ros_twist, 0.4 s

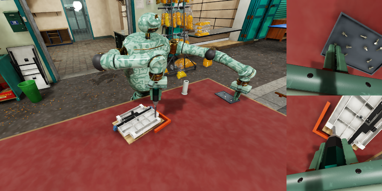R 559 -166 188, -1 0 -100, -50 -87 0, 33. L 628 471 15, 0 0 -100, -98 -18 0, 2. Base. Camera 1079 -452 598, -77 32 -55, 41 91 -5

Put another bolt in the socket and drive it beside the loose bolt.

right_twist: {linear: {x: 0.002, y: -0.001, z: -0.008}, angular: {x: 0.00, y: 0.00, z: 0.00}}
right_gripper: {position: 0.000}
left_twist: {linear: {x: -0.003, y: -0.012, z: 0.053}, angular: {x: -0.02, y: 0.01, z: -0.01}}
left_gripper: {position: 0.000}
cmd_vel: {linear: {x: 0.000, y: 0.000}, angular: {z: 0.000}}
